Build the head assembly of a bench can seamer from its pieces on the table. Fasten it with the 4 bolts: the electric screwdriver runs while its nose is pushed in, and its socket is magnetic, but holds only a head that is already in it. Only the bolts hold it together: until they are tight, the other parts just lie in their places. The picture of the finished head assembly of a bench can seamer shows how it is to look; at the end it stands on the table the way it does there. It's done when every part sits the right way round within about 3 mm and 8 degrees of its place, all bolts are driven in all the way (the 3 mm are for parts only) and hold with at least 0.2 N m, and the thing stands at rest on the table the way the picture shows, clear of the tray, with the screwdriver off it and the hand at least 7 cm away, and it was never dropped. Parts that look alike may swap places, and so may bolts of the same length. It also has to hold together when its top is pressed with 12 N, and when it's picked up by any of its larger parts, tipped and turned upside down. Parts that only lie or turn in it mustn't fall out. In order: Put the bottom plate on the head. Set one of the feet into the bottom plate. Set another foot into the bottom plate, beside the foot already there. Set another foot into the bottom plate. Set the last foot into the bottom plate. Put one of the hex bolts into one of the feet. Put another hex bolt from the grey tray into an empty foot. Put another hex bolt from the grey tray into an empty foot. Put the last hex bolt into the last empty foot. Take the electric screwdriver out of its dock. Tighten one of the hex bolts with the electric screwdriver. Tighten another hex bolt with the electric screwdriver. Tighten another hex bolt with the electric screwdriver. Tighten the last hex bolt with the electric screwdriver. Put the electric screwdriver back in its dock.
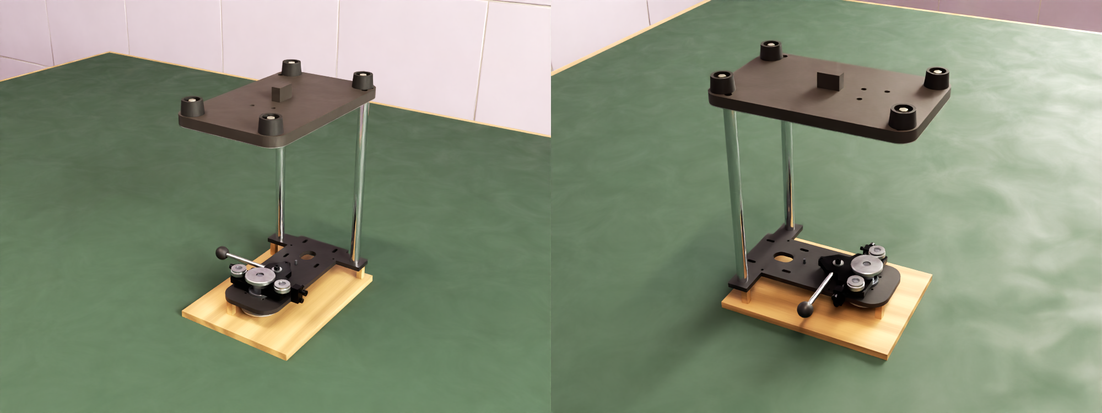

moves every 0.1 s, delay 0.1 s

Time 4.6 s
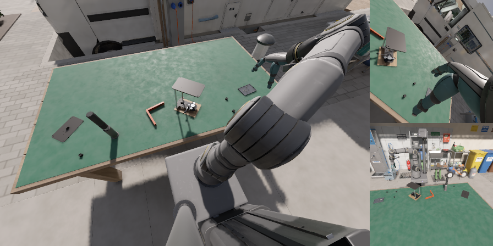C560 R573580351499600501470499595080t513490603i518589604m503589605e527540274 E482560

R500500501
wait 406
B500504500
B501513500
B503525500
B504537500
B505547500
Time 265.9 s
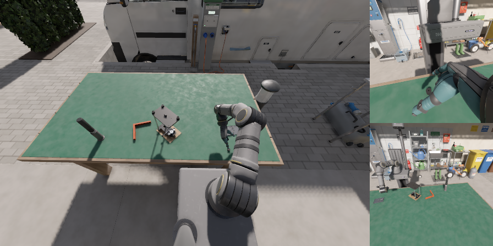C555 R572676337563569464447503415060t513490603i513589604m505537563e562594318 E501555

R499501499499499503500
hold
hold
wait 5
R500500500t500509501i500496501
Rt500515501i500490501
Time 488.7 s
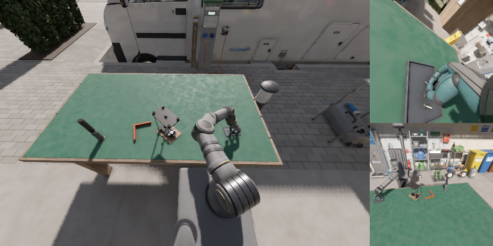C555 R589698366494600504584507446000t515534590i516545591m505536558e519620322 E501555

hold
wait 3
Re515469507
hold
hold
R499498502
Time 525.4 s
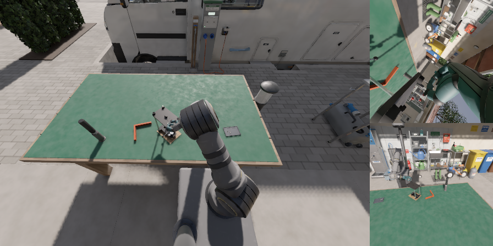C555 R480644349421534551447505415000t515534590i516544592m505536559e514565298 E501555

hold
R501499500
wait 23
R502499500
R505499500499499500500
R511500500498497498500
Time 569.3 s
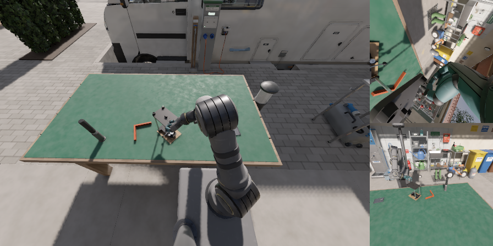C555 R478646349427546551449514415000t515534590i516544591m506536559e523559296 E501555

hold
hold
hold
hold
R502500500
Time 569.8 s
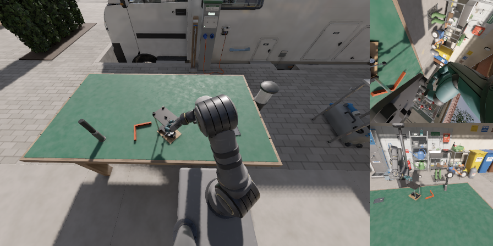C555 R478646349427546551449514415000t514534590i516544591m506536559e523559296 E501555

R503500500
R504500500
R504500501
R504500501
hold
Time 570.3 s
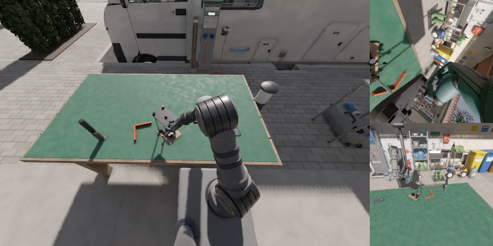C555 R478646349428546551449514415000t514534590i516544591m506536559e523559296 E501555

hold
R502499500
hold
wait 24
Ri500499500
hold
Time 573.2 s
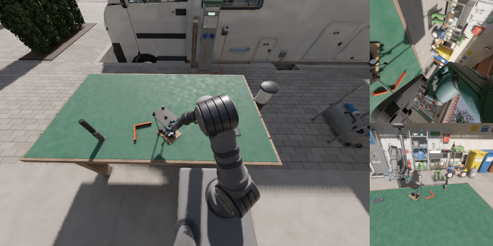C555 R479646349428546551449514415000t514534590i516544591m506536559e523559297 E501555

hold
hold
Ri500498499
hold
hold
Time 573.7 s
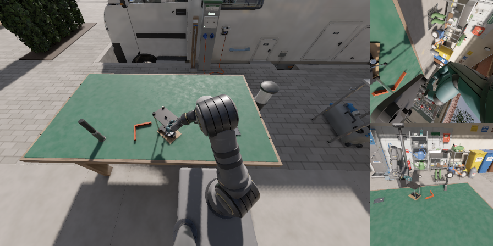C555 R479646349428546551449514415000t514534591i516544592m506536559e523559297 E501555

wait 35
R501500500
hold
R501501500
Rt501501499
hold
R500500501
R499500501
hold
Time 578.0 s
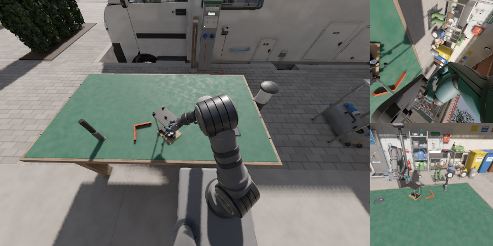C555 R479647349428546551449514415000t515534590i516544592m506536559e523559297 E501555

R499500500
hold
R500501500
hold
hold
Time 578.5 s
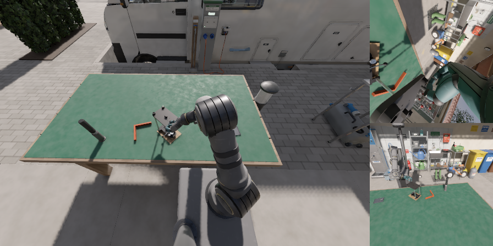C555 R478647349428546551449514415000t515534590i516544592m506536559e523560297 E501555

hold
R502500500500500502500
R503500500500500504500
R504500500500500506500
R504500501500500507500
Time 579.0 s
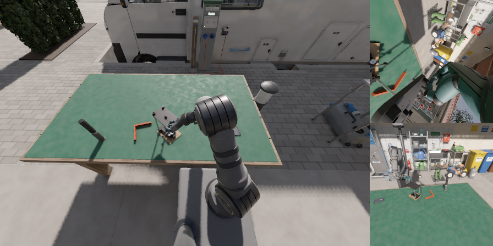C555 R479647349427545551449514415000t515534590i516544592m506536559e523560297 E501555

R503500501499500507500
R503500501499500507500
R503500501499500507500t499501500
R504500500500500507500
R503500500500500507500
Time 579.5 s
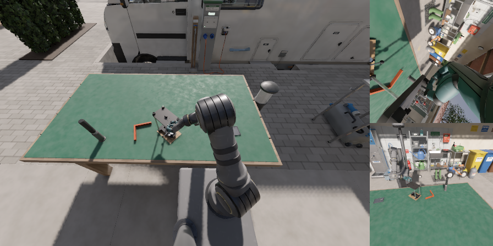C555 R479647349423539551448508415000t515534590i516543592m506536559e524562301 E501555

R503500500
R502500500500500504500t500502499
hold
hold
hold
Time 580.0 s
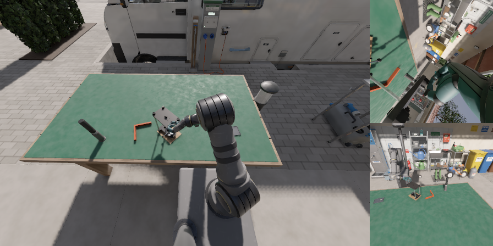C555 R480647349421533551447505415000t514534591i516543592m506536559e524564303 E501555

hold
hold
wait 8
Rt501501500
hold
hold
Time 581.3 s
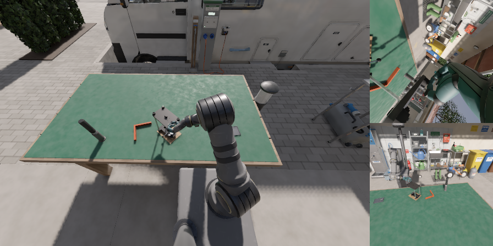C555 R480647349421533551447505415000t514534591i516543592m506536559e524564303 E501555

hold
Rt500501499
hold
hold
hold
